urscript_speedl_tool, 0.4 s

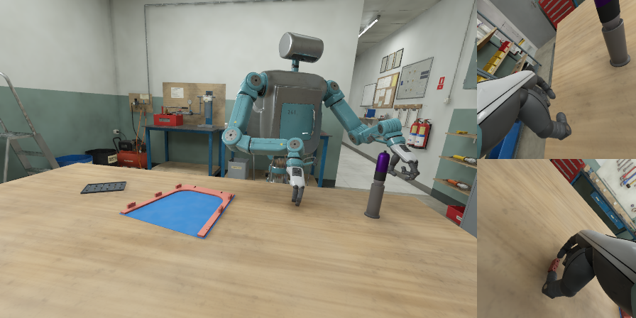R 233 349 755, 0 100 -1, -19 -1 -98, 20, tips 17 22 107, 17 71 108, 7 44 74. L 649 252 808, -1 100 -2, -28 2 96, 21, tips 17 -21 106, 17 -72 108, 6 -44 74. Base. Camera 353, 1 24 97, 100 -4 0

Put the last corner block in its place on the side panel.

speedl(in_tool([0.000, -0.002, 0.004, 0.00, 0.00, 0.02]), a=5) # right
rq_move(201) # right
set_thumb([0.000, 0.000, 0.000]) # right
set_index([0.000, 0.000, 0.000]) # right
set_middle([0.000, 0.000, 0.000]) # right
speedl(in_tool([0.000, 0.000, 0.000, 0.00, 0.00, 0.00]), a=5) # left
rq_move(198) # left
set_thumb([0.000, 0.000, 0.000]) # left
set_index([0.000, 0.000, 0.000]) # left
set_middle([0.000, 0.000, 0.000]) # left
set_base([0.000, 0.000, 0.000])
